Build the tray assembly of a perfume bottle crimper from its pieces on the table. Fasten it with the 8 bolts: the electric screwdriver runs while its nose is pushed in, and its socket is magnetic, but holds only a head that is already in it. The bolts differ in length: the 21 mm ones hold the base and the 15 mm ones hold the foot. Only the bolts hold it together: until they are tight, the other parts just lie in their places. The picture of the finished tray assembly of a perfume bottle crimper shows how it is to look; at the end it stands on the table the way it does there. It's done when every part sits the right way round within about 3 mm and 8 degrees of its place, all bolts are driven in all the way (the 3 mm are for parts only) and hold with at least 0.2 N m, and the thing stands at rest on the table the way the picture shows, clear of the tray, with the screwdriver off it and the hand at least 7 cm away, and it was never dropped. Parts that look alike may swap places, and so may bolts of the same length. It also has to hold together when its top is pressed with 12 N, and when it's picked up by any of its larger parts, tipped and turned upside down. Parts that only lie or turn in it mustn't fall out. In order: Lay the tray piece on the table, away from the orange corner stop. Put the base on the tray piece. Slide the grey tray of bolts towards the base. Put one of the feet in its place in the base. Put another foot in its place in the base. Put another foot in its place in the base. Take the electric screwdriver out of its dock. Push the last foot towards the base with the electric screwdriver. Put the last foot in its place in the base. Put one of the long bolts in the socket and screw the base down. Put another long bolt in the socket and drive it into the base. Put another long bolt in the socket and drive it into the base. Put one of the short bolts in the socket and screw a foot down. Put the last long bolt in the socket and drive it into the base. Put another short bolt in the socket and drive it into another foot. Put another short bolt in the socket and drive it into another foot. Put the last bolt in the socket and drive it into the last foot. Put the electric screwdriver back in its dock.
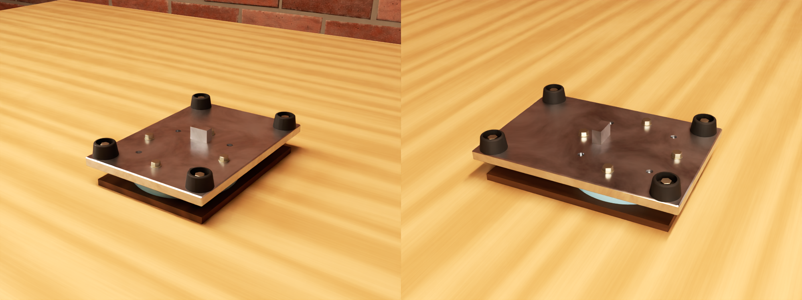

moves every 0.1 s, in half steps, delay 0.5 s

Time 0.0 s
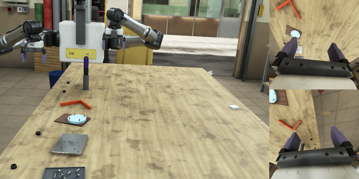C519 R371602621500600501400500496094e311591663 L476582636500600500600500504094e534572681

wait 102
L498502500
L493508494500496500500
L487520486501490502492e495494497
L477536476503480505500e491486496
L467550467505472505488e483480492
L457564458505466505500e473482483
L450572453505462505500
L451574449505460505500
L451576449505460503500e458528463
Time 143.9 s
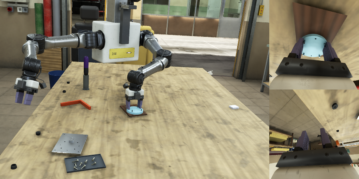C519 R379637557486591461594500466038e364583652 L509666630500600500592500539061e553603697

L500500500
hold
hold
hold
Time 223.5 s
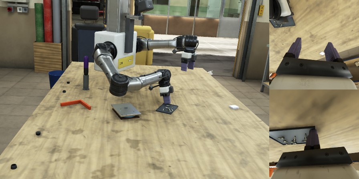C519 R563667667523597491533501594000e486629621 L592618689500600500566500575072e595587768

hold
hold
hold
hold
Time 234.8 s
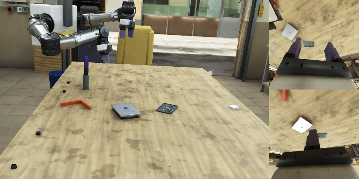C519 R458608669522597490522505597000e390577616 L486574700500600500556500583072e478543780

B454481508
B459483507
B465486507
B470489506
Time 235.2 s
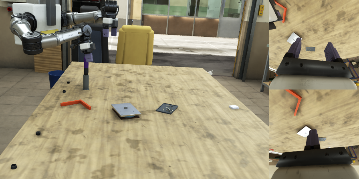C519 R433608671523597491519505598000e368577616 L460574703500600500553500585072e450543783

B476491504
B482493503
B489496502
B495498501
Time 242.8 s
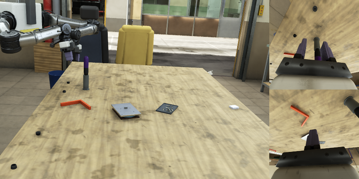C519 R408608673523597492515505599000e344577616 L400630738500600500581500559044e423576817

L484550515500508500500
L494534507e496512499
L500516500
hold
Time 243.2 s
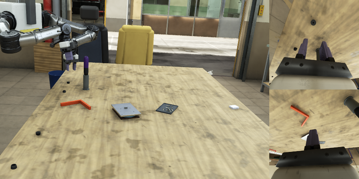C519 R408608673523597492515505599000e344577616 L393648745500600500587500549038e420587821

L500500500
hold
hold
hold
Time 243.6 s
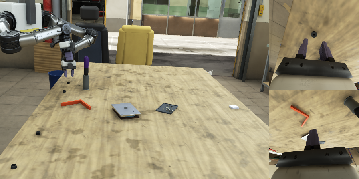C519 R408608673523597492515505599000e344577616 L390658748500600500590500545038e419591822

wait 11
L500500500500500500497
L500508500
L500518500500500500493
L498532501
L496544501
L496542501
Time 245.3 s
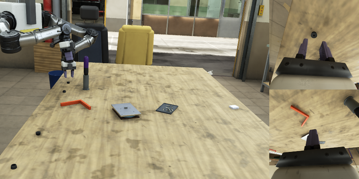C519 R408608673523597492515505599000e344577616 L390658748500600500589500545038e419591822

L498532500
L502518500
hold
hold
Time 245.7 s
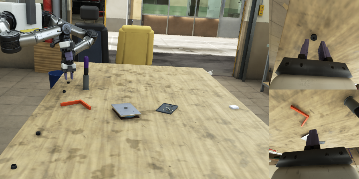C519 R408608673523597492515505599000e344577616 L390665748500600500589500545031e417595822

L498498500500500502469
hold
L500500500
hold
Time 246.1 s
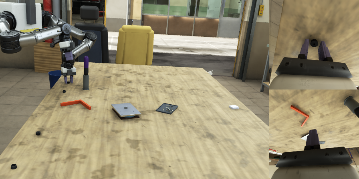C519 R408608673523597492515505599000e344577616 L390669748500600500589500545031e416597821

hold
hold
hold
hold
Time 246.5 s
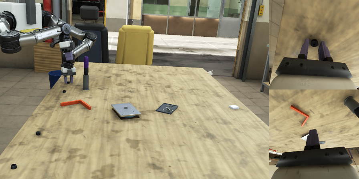C519 R408608673523597492515505599000e344577616 L390669748500600500589501545026e416597822

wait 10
R498504501500500500514 L500494500
R494512507500498502507 L500486500
R490526514501498504513 L501468502
R486540523502496507500 L500446506
R482556533502494507525 L499430520
R478570540502492509500 L501422537e509448537
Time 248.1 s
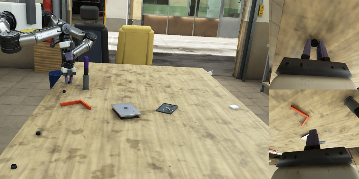C519 R408608673523597492515505599000e344577616 L390669748500600500589501545021e416597822

R474578545503492511530 L499426547
R474580545503490513500 L499432545
R471580542503490513518 L497446536
R469580542503490511500 L498464524
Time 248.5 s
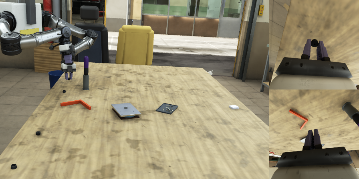C519 R405616678519598493512505599004e345581618 L390658750500600499589500545021e418592825

R471578542503492511500 L499482512
R471578542501492511500 L499492504
R474574539501492511500
R477566534502492509500 L500500500
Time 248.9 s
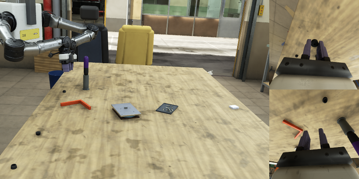C519 R400633687511599496505503600038e347590622 L390644759500600499589500545021e418582834

R484550523
R493534511501498502500
R498518501
R500506498
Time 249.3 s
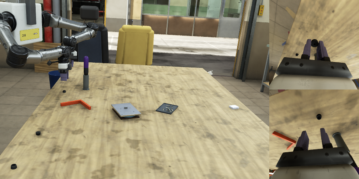C519 R394650696503600498499502600038e348600628 L389641761500600500589501545021e418580836

hold
hold
R502500500
hold
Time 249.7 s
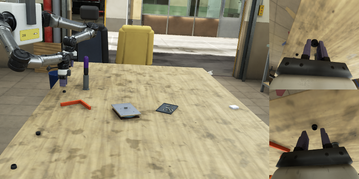C519 R392658699500600499496501600038e348604630 L389641761500600500589501545021e418580836

hold
hold
hold
hold
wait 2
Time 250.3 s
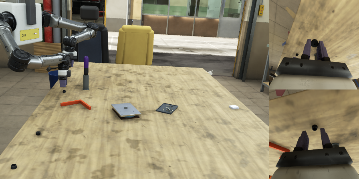C519 R392658699500600499496501600038e348604630 L389641761500600500589501545021e418580836

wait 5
R500500500500500500503
R498508500
R498518501500500500493
R495534503
R493544504
R493542502
R498530501
R500516500
hold
hold
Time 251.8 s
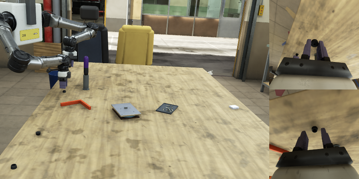C519 R391663699500600499496501600040e347607631 L389641761500600500589501545021e418580836

R500500500500500500469
hold
hold
hold
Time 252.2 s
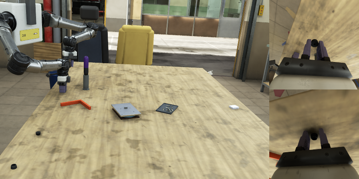C519 R391668700500600499496501600031e346609632 L389641761500600500589501545021e418580836

hold
hold
hold
hold
hold
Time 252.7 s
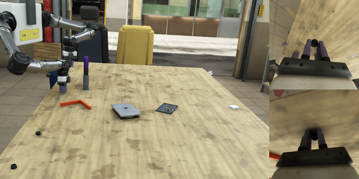C519 R391668700500600499496501600020e346609632 L389641761500600500589501545021e418580836

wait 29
R500496500 L500496500
R500486500 L500490500
R500468500 L500478500
R500444500 L500462500
R500428500 L500450500
R500424498 L502446500
R500434498 L500454500
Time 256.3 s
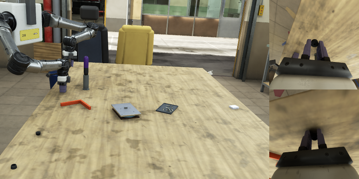C519 R391667700500600499496501600020e346608632 L389640761500600500589501545021e418580836

R498452500 L500468500e505474497
R500474500e507484498 L498484500
R500490500
L500498500
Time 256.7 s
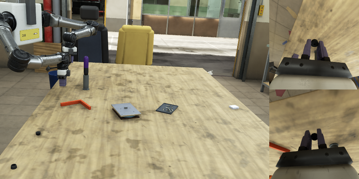C519 R391653700501600499496501600020e348603630 L389631761500600499589500545021e419574837

hold
hold
hold
hold
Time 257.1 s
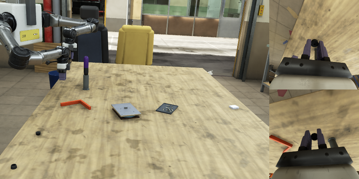C519 R391646699500600499496501600020e350599629 L389626761500600500589500545021e419570836

B504501498
B510504493
B518507488
R506498501 B525510483
B532513479
